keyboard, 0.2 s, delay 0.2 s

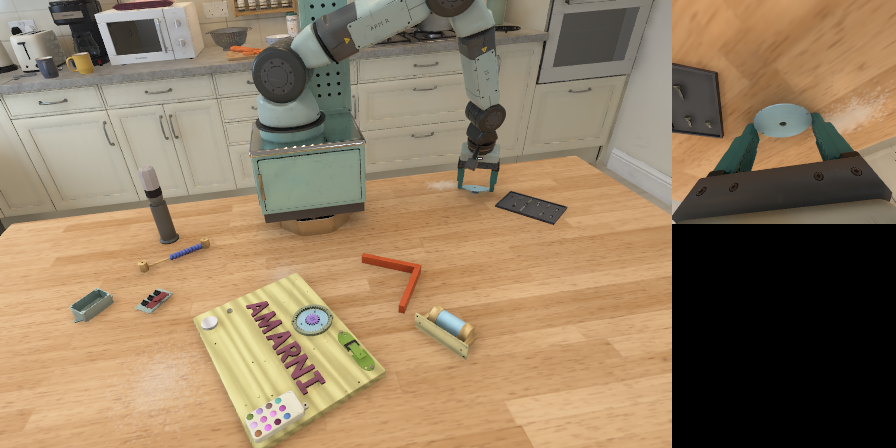R 358 555 1029, 7 98 20, -94 0 33, 74. Camera 575, -4 54 84, 100 7 0

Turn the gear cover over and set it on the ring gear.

> a5 r15 s6 k2 e1 j1 x2
